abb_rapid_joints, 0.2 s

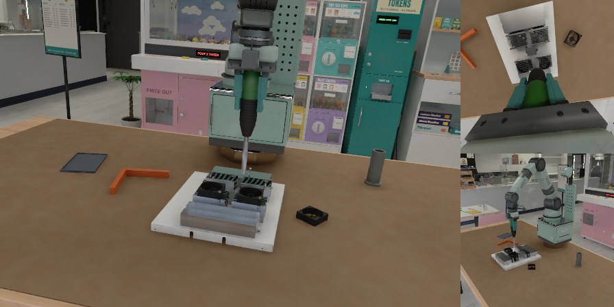R joints -10 25 1 111 0 44 11, 431 46 267, 0 0 -100, 1 100 0, 37. Camera 1210 152 428, -93 -17 -33, -20 98 7
MoveAbsJ [-9.5,24.6,0.5,111.5,-0.3,43.9,10.9], vmax, fine, tool0;
g_MoveTo 36.8;

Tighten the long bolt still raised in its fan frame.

MoveAbsJ [-9.6,25.0,0.5,111.7,-0.4,43.3,10.9], vmax, fine, tool0;
g_MoveTo 0.3;
